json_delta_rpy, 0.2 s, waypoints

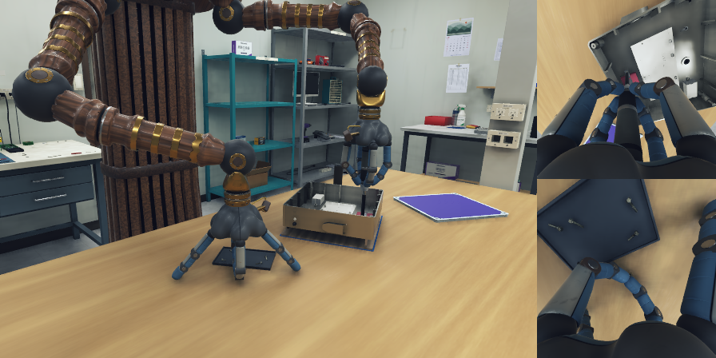R 627 -193 762, 0 0 -100, 81 -59 0, 0, tips 0 -7 162, 141 0 162, 0 8 162, -140 0 163. L 699 242 932, 1 2 -100, -71 -71 -2, 22, tips 0 20 177, 19 -1 177, 1 -22 178, -24 1 179. Base. Camera 1220 -706 1198, -67 70 -25, 72 70 1

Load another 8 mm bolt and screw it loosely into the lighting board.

{"right": {"position": {"x": 0.4, "y": 0.3, "z": 10.4}, "rotation": {"roll": -0.1, "pitch": 0.3, "yaw": -0.1}, "thumb": {"thumb_x": 0.0, "thumb_y": 1.0, "thumb_z": -0.5}, "index": {"index_x": -6.1, "index_y": 0.0, "index_z": 4.8}, "middle": {"middle_x": 0.0, "middle_y": -2.1, "middle_z": -1.5}, "ring": {"ring_x": 1.9, "ring_y": 0.0, "ring_z": 1.5}}, "left": {"position": {"x": 0.1, "y": 0.7, "z": 0.7}, "rotation": {"roll": -0.6, "pitch": 0.1, "yaw": 0.2}, "grip": 0.04, "thumb": {"thumb_x": 0.0, "thumb_y": -22.9, "thumb_z": -14.9}, "index": {"index_x": -32.0, "index_y": -0.1, "index_z": -24.0}, "middle": {"middle_x": -2.8, "middle_y": 33.0, "middle_z": -23.0}, "ring": {"ring_x": 36.0, "ring_y": 0.0, "ring_z": -25.0}}, "base": {"forward": 0.0, "left": 0.2, "turn_left": 0.0}}
